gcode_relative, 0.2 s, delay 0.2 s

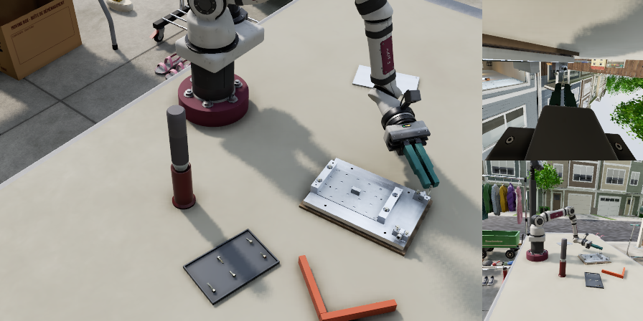R 538 21 70, 77 -63 -14, 64 77 5, 6. Camera 716 -785 821, -45 57 -69, 77 63 1

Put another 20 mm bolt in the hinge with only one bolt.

G91 G1 X0.0 Y0.0 Z0.0 A0.0 B0.0 C0.0 S0.0
